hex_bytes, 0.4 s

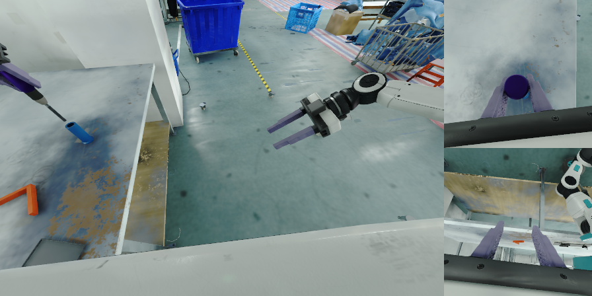R 179 385 325, -76 64 -8, 11 0 -99, 60. L -645 273 456, -21 86 46, 91 0 41, 37. Base. Head -6 54. Camera 545, 0 81 59, 100 0 0

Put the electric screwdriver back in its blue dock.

80080080080080080087C79482885E800800800FDF800800800800800
